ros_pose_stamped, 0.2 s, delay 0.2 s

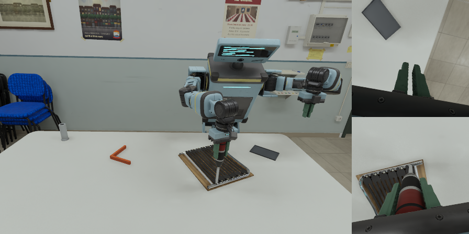R 677 -197 181, 0 0 -100, 39 -92 0, 37. L 438 297 275, 0 0 -100, 0 100 0, 9. Base. Camera 1411 -408 654, -92 2 -38, 1 100 2
right_pose: {position: {x: 0.6771, y: -0.1971, z: 0.1814}, orientation: {x: -0.980, y: -0.201, z: 0.001, w: 0.000}}
right_gripper: {position: 0.0367}
left_pose: {position: {x: 0.4377, y: 0.2972, z: 0.2751}, orientation: {x: -0.002, y: 1.000, z: -0.001, w: 0.002}}
left_gripper: {position: 0.0092}
base: {forward: 0.0000, left: 0.0000, turn_left: 0.000}

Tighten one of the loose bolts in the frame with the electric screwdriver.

right_pose: {position: {x: 0.6761, y: -0.1970, z: 0.1803}, orientation: {x: -0.980, y: -0.201, z: 0.001, w: 0.000}}
right_gripper: {position: 0.0269}
left_pose: {position: {x: 0.4374, y: 0.2973, z: 0.2752}, orientation: {x: -0.002, y: 1.000, z: -0.001, w: 0.002}}
left_gripper: {position: 0.0096}
base: {forward: -0.0001, left: -0.0002, turn_left: 0.000}
